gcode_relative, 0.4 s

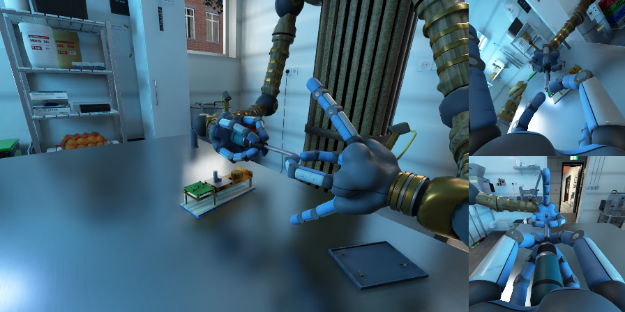R 581 132 204, 1 100 -1, 70 -1 -71, 24, tips 0 -21 178, 20 1 178, -2 23 178, -23 -1 178. L 581 252 202, 0 -100 0, -100 0 -1, 14, tips 0 17 163, 146 0 158, 0 -17 163, -146 0 158. Base. Camera 945 519 345, -57 -76 -32, -80 60 1

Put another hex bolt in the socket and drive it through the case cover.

T1 G91 G1 X0.0 Y0.0 Z0.0 A0.0 B0.0 C0.0 S9.4
T2 G91 G1 X0.3 Y19.6 Z-0.3 A0.0 B0.0 C0.0 S13.7
